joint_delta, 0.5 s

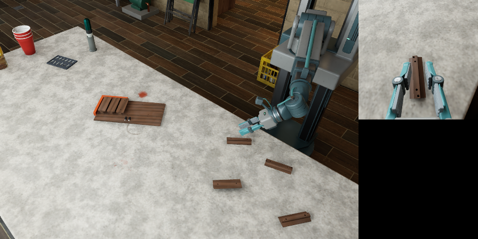R joints -22 81 37 37 -54 -70 -89, 656 56 66, 51 -62 -60, -80 -60 -6, 26. Torso joints 555. Base. Camera 1471 478 936, -53 -51 -68, -69 72 0

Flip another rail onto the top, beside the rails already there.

R468474503503476487503500 B500500500
